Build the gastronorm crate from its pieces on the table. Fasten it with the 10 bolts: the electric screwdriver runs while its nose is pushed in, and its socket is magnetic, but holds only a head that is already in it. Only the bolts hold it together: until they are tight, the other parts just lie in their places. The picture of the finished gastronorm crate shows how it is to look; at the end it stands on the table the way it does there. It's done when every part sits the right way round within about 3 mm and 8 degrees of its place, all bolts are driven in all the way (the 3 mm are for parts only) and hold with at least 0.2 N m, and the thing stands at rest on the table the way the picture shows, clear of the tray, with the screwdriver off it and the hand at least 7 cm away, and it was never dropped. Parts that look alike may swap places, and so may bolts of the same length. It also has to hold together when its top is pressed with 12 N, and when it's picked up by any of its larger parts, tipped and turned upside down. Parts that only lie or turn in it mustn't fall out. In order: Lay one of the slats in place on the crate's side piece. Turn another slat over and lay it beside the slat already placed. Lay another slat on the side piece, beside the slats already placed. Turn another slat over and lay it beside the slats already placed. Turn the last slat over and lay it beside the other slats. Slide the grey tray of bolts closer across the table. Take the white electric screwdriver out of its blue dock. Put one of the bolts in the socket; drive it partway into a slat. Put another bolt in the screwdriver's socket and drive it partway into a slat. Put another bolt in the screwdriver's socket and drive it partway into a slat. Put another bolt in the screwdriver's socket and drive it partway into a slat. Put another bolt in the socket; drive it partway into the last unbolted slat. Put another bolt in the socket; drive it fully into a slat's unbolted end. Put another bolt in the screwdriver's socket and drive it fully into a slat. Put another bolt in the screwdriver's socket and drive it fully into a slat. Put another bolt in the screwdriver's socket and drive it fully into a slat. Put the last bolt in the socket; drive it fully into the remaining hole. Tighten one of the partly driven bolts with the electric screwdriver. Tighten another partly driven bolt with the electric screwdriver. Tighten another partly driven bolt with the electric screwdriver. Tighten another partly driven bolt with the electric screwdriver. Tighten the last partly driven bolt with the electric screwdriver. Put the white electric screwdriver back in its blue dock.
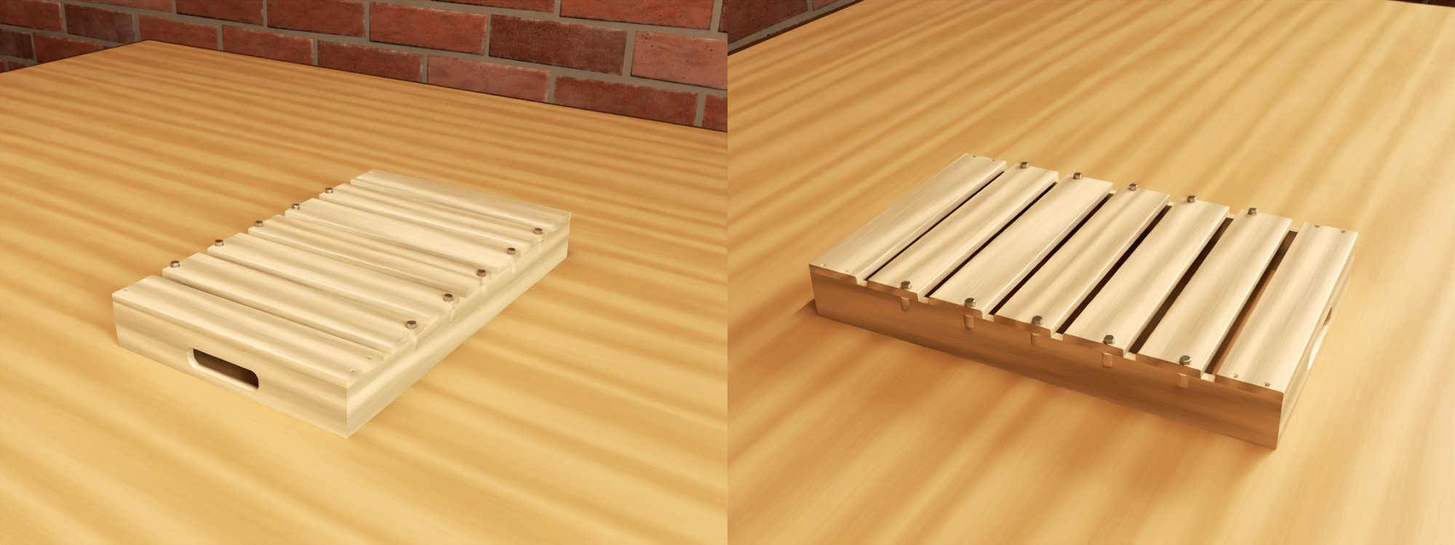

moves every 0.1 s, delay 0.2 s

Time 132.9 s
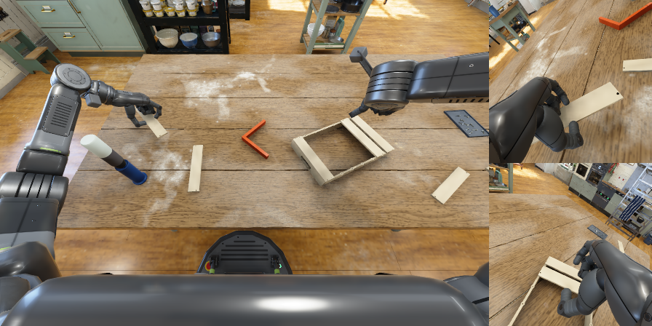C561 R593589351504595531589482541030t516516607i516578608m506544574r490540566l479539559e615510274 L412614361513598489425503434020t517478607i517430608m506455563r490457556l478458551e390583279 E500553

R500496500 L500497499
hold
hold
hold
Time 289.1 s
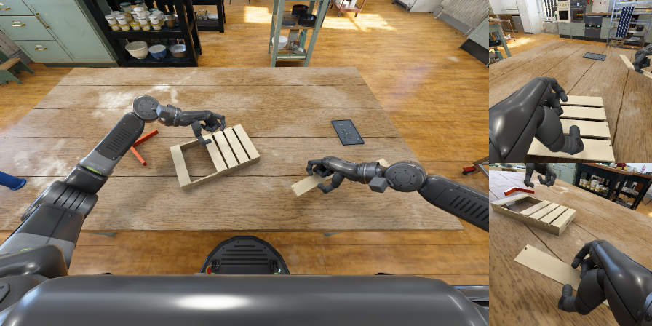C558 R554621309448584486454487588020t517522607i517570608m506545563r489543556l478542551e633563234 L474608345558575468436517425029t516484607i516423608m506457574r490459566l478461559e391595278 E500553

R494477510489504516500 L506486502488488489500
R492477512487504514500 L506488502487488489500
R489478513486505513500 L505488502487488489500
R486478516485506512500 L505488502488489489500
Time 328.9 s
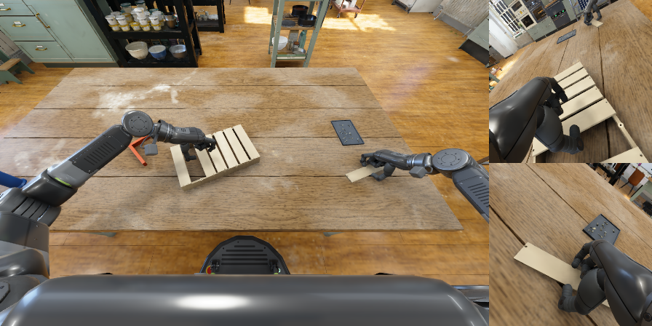C558 R618641328483598495463498593020t517523607i517570608m506545563r490543556l478542551e628580233 L460621334522597490410517459029t516483607i516422608m506457574r490460566l479461559e379586271 E500553

R495478500500500503500 L510487505493492494500
R488473500499501507500 L512483507491490492500
R480470501499502511500i502490496 L514482508489488491500
R472470502499503515500 L514482508488488490500
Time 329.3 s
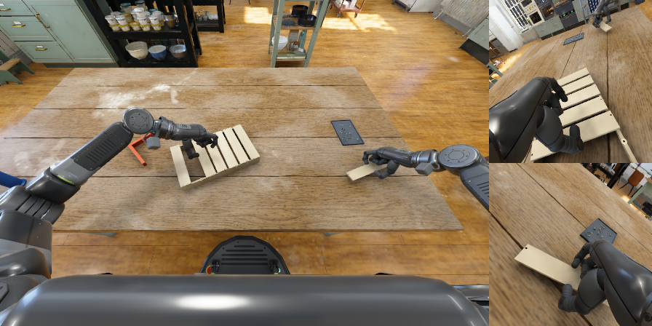C558 R616633327478597495464497593020t517523607i517570608m506545563r490543556l478542551e629577232 L464617336531594484417519448029t516483607i516422608m506457574r490460566l479461559e380587273 E500553

R468470501498503517500 L513483508488488490500e503499506
R464471502497503518500 L512484507489488490500
R462472504496503519500e499502505 L511484506489488490500
R461473506494504519500 L510484506489488490500
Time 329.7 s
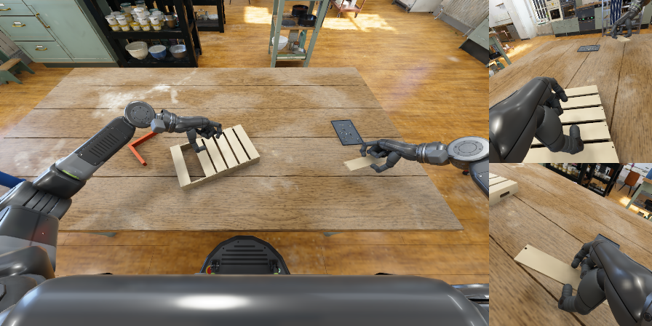C558 R603621328457590494469492595020t517523607i517570608m506545563r490543556l478542551e629577232 L471609339547585476429519432029t516483607i516422608m506457574r490460566l479461559e382587276 E500553

R461474506493504518500 L509485506489488490500
R458476507492504517500 L508487506488488490500
R456476507491505516500 L508488506488488489500
R455477508490506516500 L507489506489489489500
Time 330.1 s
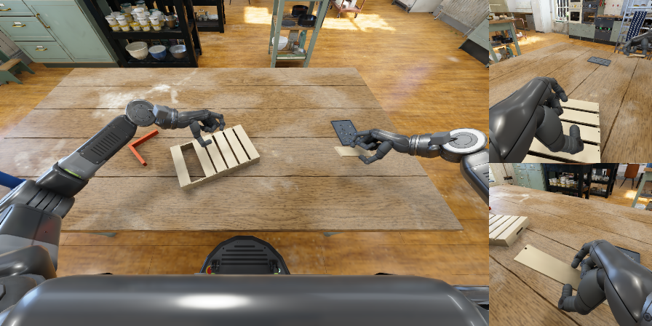C558 R586611331435575489476494597020t517523607i517570608m506545563r490543556l478542551e628578236 L476603341562573472445516418029t516483607i516422608m506457574r490460566l479461559e383587276 E500553

R456478508490506515500 L507489505489489489500
R456479508489506514500 L506489504489489489500
R456480508488507513500 L506490504489489489500
R454482509488508513500 L506490504488489489500
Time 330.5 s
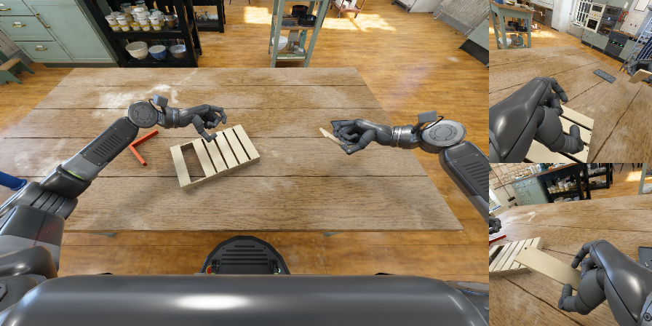C558 R567601334420558485484504599020t517523607i517570608m506545563r490543556l478542551e627581241 L479598344577558472461509408029t516483607i516422608m506457574r490460566l479461559e384589275 E500553

R455484509488508513500 L505491503488489489500
R455485509488508513500t500506498 L504492503488490489500
R454487509488509513500 L504493503489490489500
R453489509488509513500 L504493503489490488500
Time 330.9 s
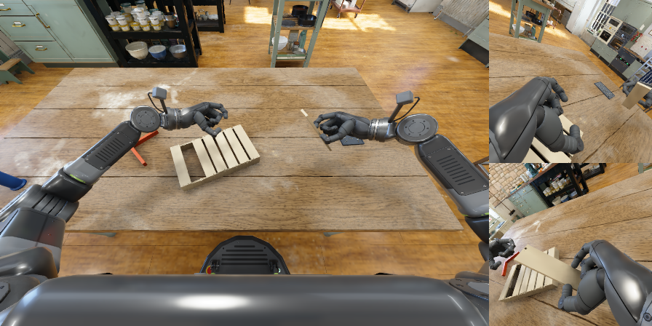C558 R549594338409539485493519598020t517523607i517570608m506545563r490543556l478542551e623586249 L482594345588541477476497403029t516483607i516422608m506457574r490460566l479461559e384590274 E500553

R453491508489509513500 L504493502488490488500
R454493507490509513500 L503493502488490488500
R455495507490509514500 L503493502488490489500
R454498507491509515500 L503494502488490488500
